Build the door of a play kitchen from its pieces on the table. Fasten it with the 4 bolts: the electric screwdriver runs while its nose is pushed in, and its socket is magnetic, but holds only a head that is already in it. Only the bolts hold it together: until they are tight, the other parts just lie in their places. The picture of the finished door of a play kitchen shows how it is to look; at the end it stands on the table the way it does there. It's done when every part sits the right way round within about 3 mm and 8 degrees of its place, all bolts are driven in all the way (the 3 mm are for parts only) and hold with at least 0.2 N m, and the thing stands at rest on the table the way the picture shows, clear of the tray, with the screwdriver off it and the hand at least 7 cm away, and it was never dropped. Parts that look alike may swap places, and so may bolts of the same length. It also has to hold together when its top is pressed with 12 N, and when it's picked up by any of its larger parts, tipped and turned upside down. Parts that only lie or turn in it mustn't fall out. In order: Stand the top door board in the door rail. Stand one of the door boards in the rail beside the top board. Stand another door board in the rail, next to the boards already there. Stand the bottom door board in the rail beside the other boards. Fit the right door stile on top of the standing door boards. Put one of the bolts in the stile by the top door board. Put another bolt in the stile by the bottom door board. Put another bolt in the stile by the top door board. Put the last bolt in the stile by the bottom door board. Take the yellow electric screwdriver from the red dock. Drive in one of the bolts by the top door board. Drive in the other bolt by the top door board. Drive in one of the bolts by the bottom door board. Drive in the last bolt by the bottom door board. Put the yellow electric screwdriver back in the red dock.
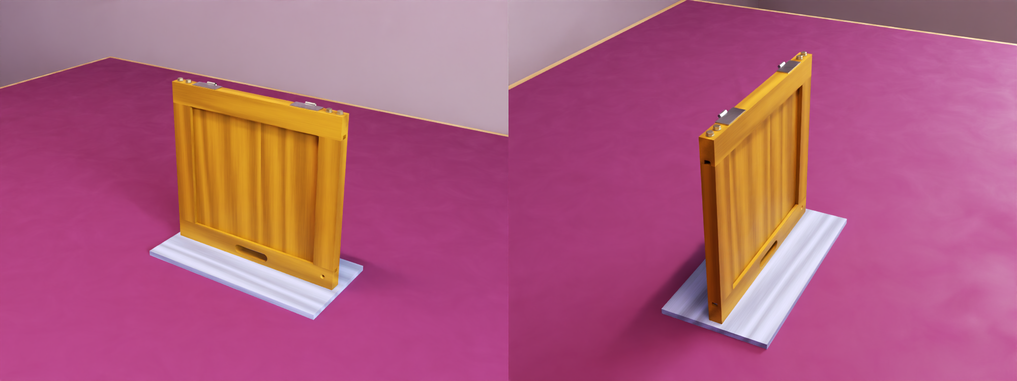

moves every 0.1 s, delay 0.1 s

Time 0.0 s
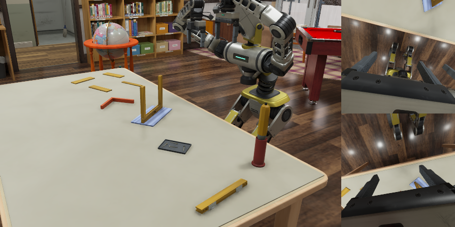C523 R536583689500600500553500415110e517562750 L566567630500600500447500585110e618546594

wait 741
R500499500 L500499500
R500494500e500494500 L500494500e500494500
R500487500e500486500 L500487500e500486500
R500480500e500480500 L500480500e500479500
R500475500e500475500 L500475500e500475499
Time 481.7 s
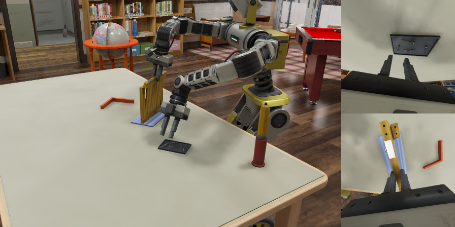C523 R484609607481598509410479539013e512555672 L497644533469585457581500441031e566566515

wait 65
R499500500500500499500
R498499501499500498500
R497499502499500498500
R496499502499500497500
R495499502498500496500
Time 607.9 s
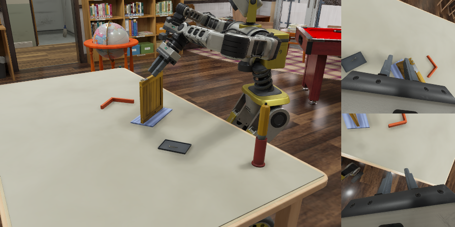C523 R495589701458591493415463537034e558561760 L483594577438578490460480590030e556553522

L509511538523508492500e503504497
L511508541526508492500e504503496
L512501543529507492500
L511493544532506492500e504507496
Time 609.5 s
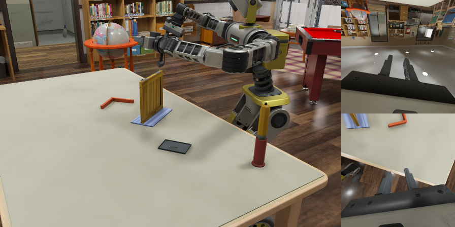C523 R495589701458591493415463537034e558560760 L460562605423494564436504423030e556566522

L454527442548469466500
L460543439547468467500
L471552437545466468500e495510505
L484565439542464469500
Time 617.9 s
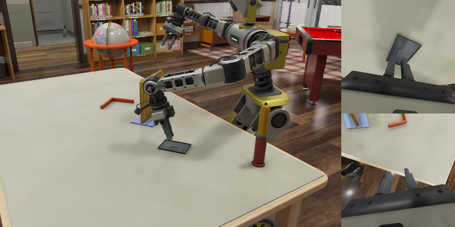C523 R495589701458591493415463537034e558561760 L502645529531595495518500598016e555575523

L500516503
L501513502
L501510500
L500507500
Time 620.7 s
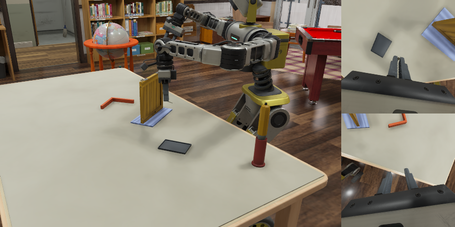C523 R495589701458591493415464537034e558561760 L497612562500599488502512599006e553561524

L494468544499495512500
L495472543499495512500
L495474543499495513500
L495478545500495513500e484484523
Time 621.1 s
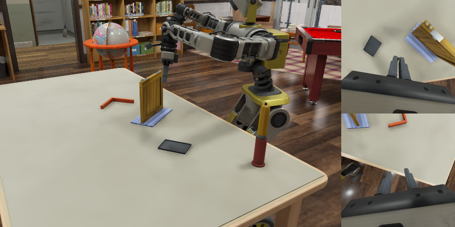C523 R495589701458591493415463537034e558561760 L494599581483597486492513599006e546555532

L495480548500495513500
L494484549500495514500
L494488548501495514500
L494491547501495514500
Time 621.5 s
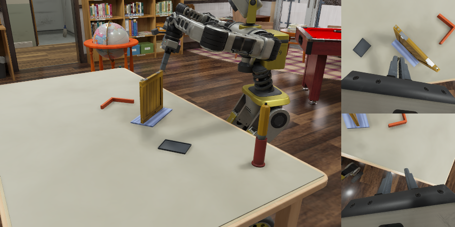C523 R495589701458591493415463537034e558561760 L492592602465592484482511598006e538549545

L493491548501495514500
L494494548501495514500e486490540
L496498546502496514500
L496503538502497512500
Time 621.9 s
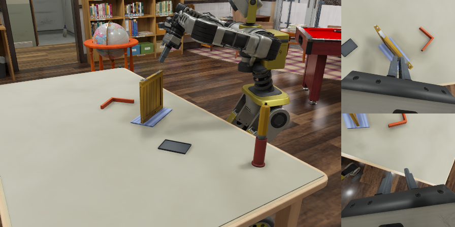C523 R495589701458591493415463537034e558561760 L489589623448583482473504596006e532545562

L496507529502497508500
L496510517501498505500
L497511507
L499509501
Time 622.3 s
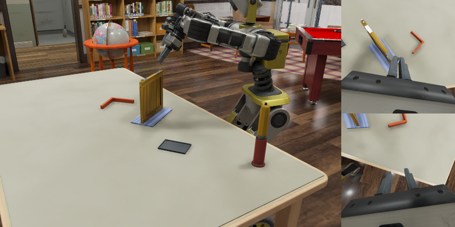C523 R495589701458591493415463537034e558561760 L488592631441579481470501596006e530547570

L500506499
L500503499
hold
hold
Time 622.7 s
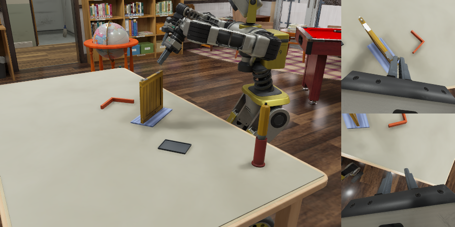C523 R495589701458591493415463537034e558561760 L488595631441579481471501596006e529548570

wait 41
L499503500501500501500
L498506500503499501500
L499507500503499500500
L499506501503499500500
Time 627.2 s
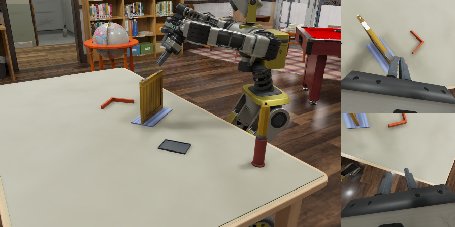C523 R495589701458591493415463537034e558561760 L487596631441579483470498595006e529549569

L499505501502499501500
L499504500
hold
L499501500
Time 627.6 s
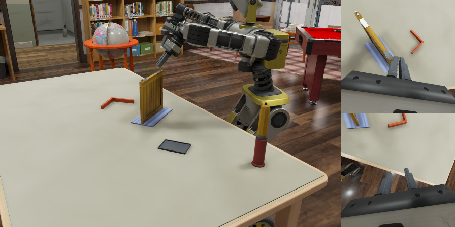C523 R495589701458591493415463537034e558561760 L487598631440578484469496595006e529551568

L500501500500500502500e501496501
L501501500499500506500
L502500500497500511500
L503500500495500514500
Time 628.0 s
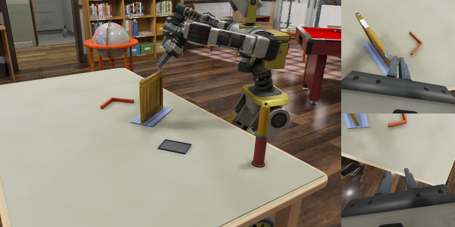C523 R495589701458591493415463537034e558561760 L487598631433573483469495595006e529549569

L503501501495500516500
L504501501495500516500
L505501501495500516500
L504500501495500516500
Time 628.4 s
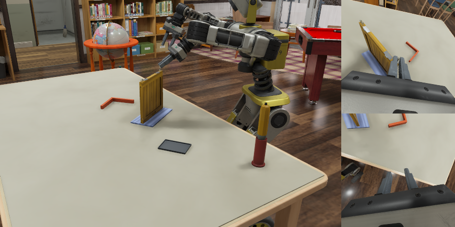C523 R495589701458591493415463537034e558561760 L489598631420556478470495595006e529549573

L503499501496500514500
L503500501497500510500e500498514
L502501501498499506500
hold
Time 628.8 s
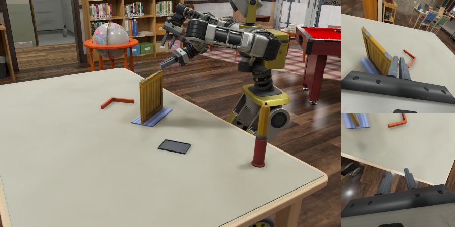C523 R495589701458591493415463537034e558561760 L490598632411538475471495596006e528549580

hold
hold
hold
hold
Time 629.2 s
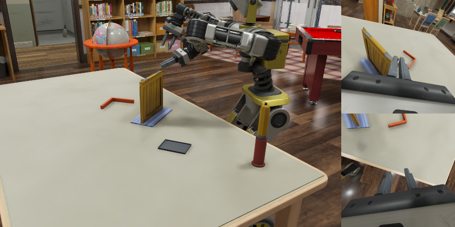C523 R495589701458591493415463537034e558561760 L490598632411538475471495595006e528549580

hold
hold
hold
hold
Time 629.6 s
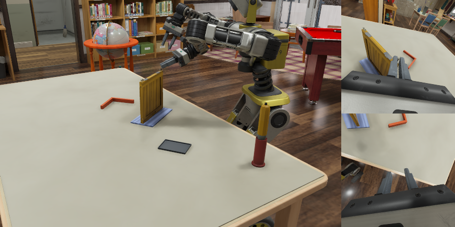C523 R495589701458591493415463537034e558561760 L490598632411538475471495595006e528549580

hold
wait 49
L500501499
hold
L499502499
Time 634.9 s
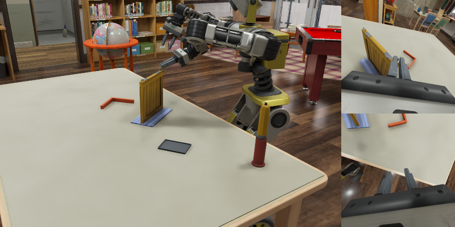C523 R495589701458591493415463537034e558561760 L490599632411538475471495596006e528549580

L499502500
L500503500
L500503501
L500502500
